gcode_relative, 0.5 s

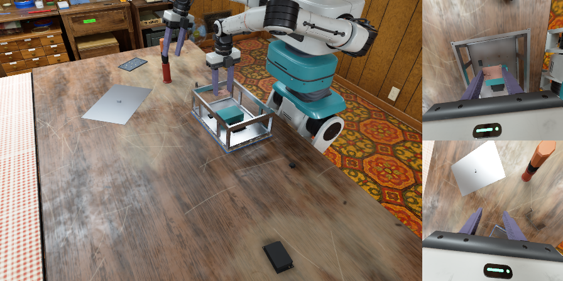R 496 -298 997, 31 -1 -95, -89 -34 -29, 61. L 363 -71 898, 0 1 -100, -100 -4 0, 54. Base. Camera 871 855 1522, -34 -68 -65, -90 44 0

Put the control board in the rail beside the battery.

T2 G91 G1 X-6.3 Y-8.0 Z-67.9 A0.2 B0.0 C0.2 S51.0
